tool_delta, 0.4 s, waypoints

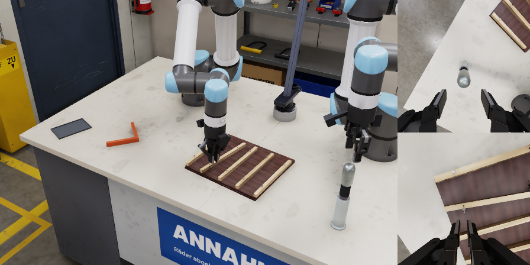R 36 949 1334, -3 100 5, 83 0 56, 13. L 422 735 1058, 0 100 0, -3 0 100, 62. Camera 1026, -1 54 84, 100 2 0

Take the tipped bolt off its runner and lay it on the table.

R511501529
